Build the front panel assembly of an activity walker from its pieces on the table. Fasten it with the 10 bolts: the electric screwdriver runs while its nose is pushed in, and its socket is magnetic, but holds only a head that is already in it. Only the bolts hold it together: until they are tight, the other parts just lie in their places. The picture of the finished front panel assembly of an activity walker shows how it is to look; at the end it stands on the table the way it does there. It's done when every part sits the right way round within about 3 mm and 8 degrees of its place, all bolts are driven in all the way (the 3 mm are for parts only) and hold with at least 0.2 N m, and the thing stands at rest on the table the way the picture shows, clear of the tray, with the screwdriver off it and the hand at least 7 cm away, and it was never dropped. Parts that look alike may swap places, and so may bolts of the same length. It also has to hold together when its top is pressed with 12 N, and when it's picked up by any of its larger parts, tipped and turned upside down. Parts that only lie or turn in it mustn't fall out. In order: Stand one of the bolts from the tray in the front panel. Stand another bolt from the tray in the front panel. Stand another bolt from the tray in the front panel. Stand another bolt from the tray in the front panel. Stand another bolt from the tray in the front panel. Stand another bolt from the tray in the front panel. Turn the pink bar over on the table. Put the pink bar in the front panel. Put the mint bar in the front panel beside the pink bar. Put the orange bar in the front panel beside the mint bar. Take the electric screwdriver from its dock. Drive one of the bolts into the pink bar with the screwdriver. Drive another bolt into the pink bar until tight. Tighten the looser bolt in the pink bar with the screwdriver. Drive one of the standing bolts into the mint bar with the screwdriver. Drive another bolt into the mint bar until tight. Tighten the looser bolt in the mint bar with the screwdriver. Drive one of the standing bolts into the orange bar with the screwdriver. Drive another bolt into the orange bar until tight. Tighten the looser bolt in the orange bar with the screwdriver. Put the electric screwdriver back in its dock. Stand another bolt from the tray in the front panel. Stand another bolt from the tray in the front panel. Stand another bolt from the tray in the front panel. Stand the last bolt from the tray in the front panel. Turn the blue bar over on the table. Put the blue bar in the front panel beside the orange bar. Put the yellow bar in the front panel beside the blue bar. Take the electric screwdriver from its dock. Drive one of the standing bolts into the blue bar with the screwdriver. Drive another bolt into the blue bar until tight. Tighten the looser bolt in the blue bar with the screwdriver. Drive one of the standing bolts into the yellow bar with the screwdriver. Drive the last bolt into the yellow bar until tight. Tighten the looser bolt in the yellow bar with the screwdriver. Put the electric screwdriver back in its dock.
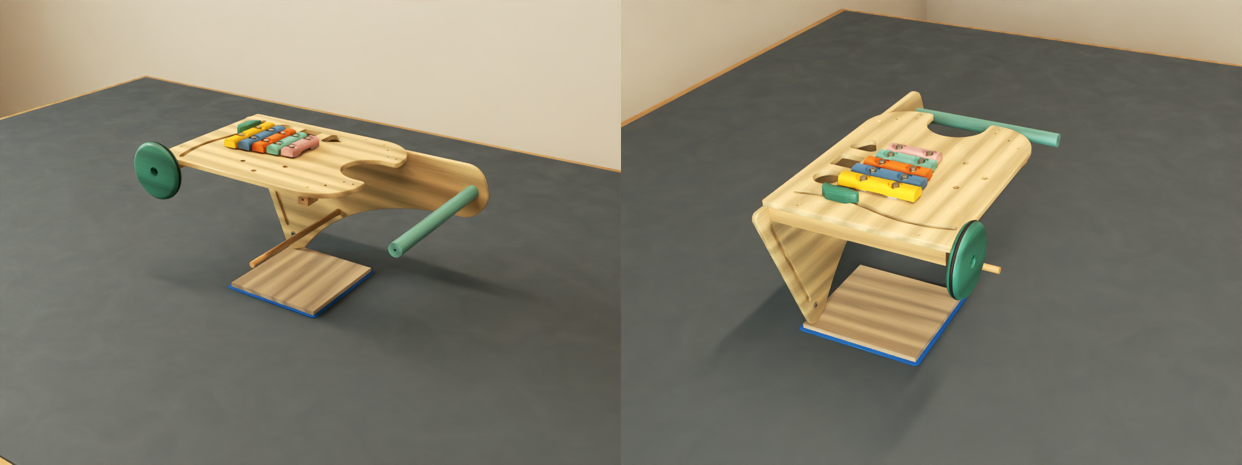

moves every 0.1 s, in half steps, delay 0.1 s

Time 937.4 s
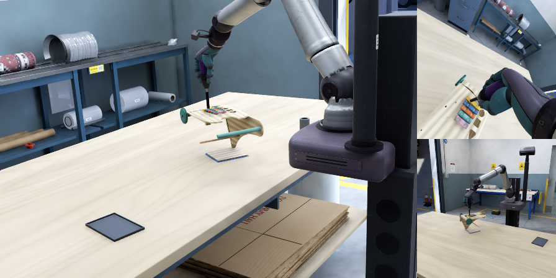C516 R497583728500600498443501582026t514525624i519566625m504566625r487559622l472561609e559499637

R502504499
hold
R501506497t505536486
R501508497
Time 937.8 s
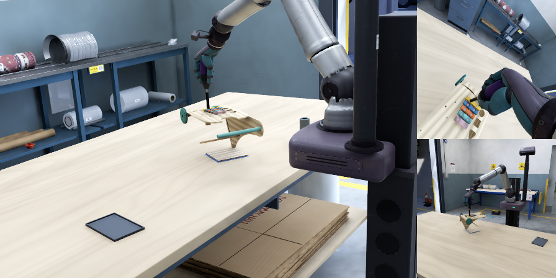C516 R497583728500600498443501582026t513525624i522564626m505566625r487559622l472561609e559500637

hold
R502508499t506537486
hold
R502508499t507537485
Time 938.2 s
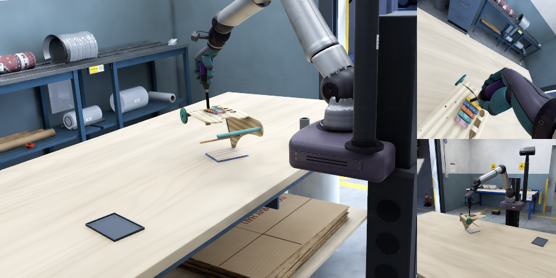C516 R497584728500600498443501582026t513525624i522564626m505566625r487559622l472561609e559500637

hold
R502510496
hold
R501510497
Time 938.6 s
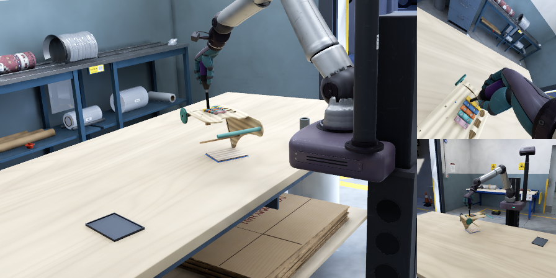C516 R497584728500600498443501582026t514525624i522564626m505566625r487559622l472561609e559500638

Rt507537485i498480492
hold
hold
hold
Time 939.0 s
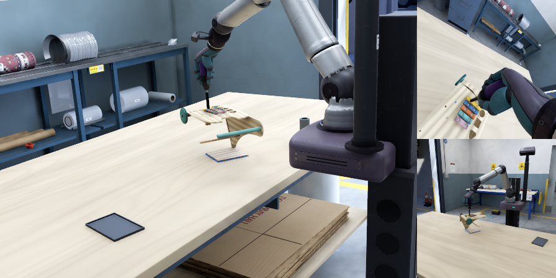C516 R497584728500600498443501582026t514524624i522564625m505566625r487559622l472561609e559500638

R502508499m500489496
hold
Rt507537485
R501510497
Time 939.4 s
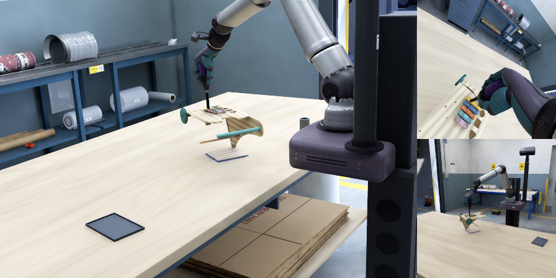C516 R497584728500600498443501582026t515524624i522564625m504566625r487559622l472561609e559500638

hold
hold
hold
hold
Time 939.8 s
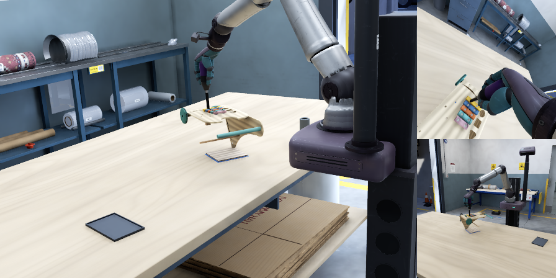C516 R497585728500600498443501582026t513524624i522564625m504566625r487559622l472561609e559500638

Rt513538485i498483494
Rt517538485m500487495
Rm500488496
R502508499500500500500
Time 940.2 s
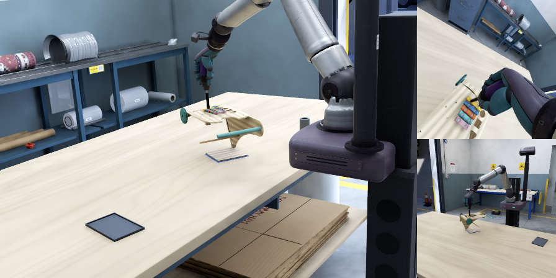C516 R497585728500600498443501582026t515524624i522563625m504566625r487559622l472561609e559500638

Rt505538485i498481493
Rm501490496
R502508496
Rt503538485
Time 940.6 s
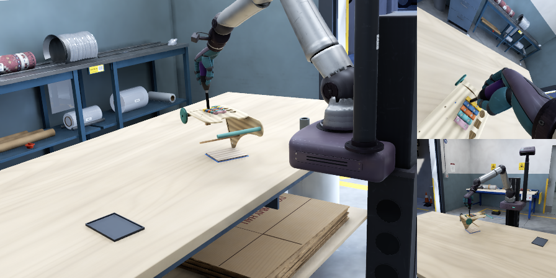C516 R497585729500600499443501582025t518524624i520564625m504565625r487559622l472561609e559500638

hold
hold
hold
Rt503537485
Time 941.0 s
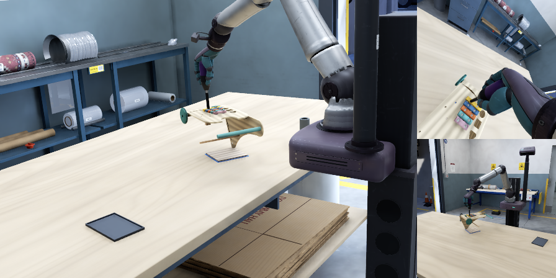C516 R497585728500600499443501582025t518524624i520564626m504565625r487559622l472561609e559500638

R503502498t502537485
R503496498
R503494498
R503494498
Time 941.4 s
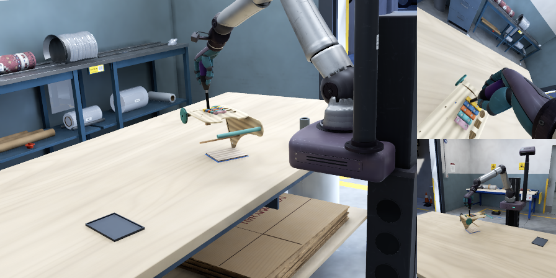C516 R497584728500600498443501582026t517524624i520564626m504565625r487559622l472561609e559500638

R503496498500496500500
R503494498500490500500t502537485
R503492498500486500500
R503492498501486502500
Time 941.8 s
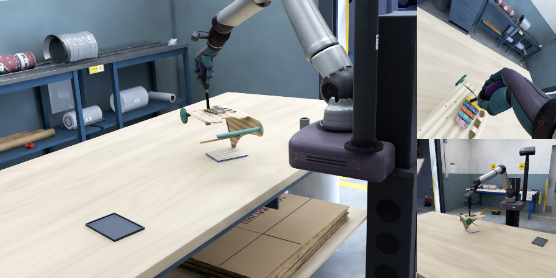C516 R497584728500600498440502580026t516524624i520565626m504566625r487559622l472561609e560500639

R503494498501502502500
R503494498500518500500
R502494499
R502494499500508500500
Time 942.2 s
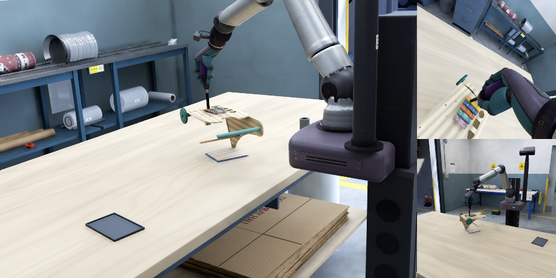C516 R497584728500600498440501580026t516524624i520565626m504566625r487559622l472561609e560499638

hold
R503494501500498500500
R502494499
hold
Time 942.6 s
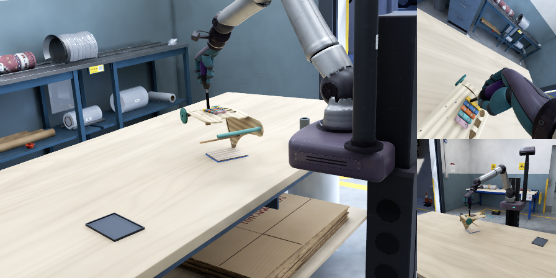C516 R497583728499600498443501582026t516524624i520565626m504566625r487559622l472561609e560499637

Rt502537486
hold
hold
R502494499502498499500t503537485
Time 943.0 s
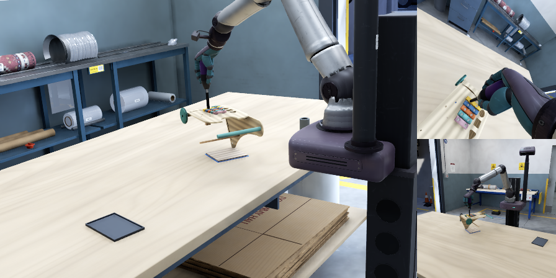C516 R497583728500600498442501582026t515525624i520564626m504566625r487559622l472561609e560499637

R503494498502490499500
hold
R503494501500502500500
R500496500500516500500
